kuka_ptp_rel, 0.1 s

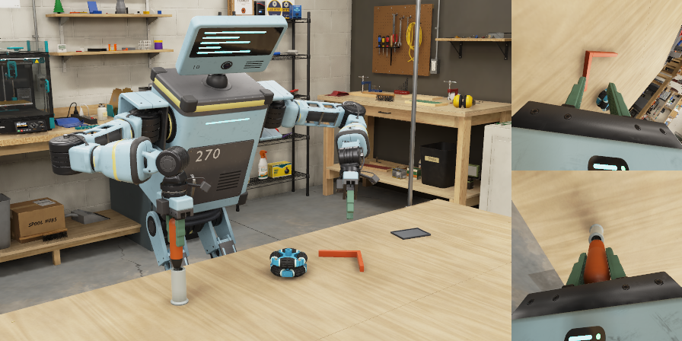R joints 99 68 -78 109 -95 90 -49, 457 -374 176, 0 0 -100, 100 -1 0, 34. L joints 90 79 -91 127 62 -32 -77, 448 270 127, 49 -46 -74, 54 -51 67, 40. Torso joints 440. Base. Camera 1824 -1125 707, -78 58 -22, 60 80 -1

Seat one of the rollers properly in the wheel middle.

R: PTP_REL {A1 -0.18, A2 -0.01, A3 -0.06, A4 -0.06, A5 -0.14, A6 -0.20, A7 -0.04}
R: GRIP(0.0)
